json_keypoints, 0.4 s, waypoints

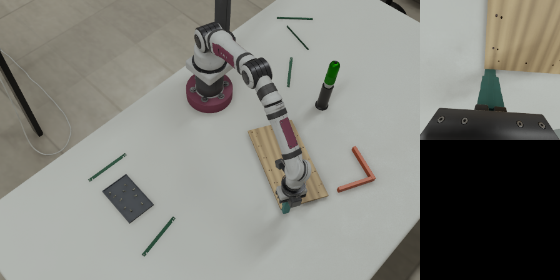R 501 -164 19, 1 0 -100, 48 88 0, 0. Camera 769 -769 1345, -39 39 -83, 71 71 0
{"arm": {"points": [499.7, -163.3, 139.1, 496.1, -172.6, 19.1, 505.8, -155.1, 19.2]}}

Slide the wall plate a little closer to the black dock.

{"arm": {"points": [459.2, -163.4, 139.0, 453.8, -171.8, 19.0, 465.7, -155.7, 19.0]}}
